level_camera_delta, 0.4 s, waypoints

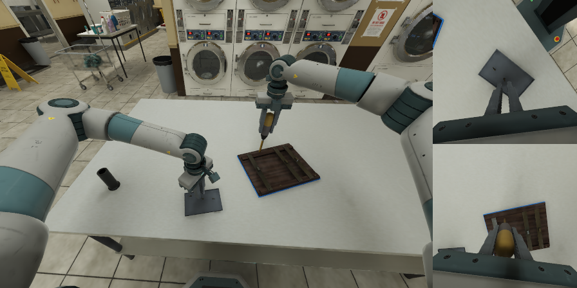R 218 443 546, 0 100 0, 100 0 -6, 35. L -67 586 318, 0 100 0, -56 0 -83, 15. Base. Camera 624, 0 70 72, 100 0 0

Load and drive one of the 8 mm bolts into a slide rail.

R500506499500500500490 B500500500
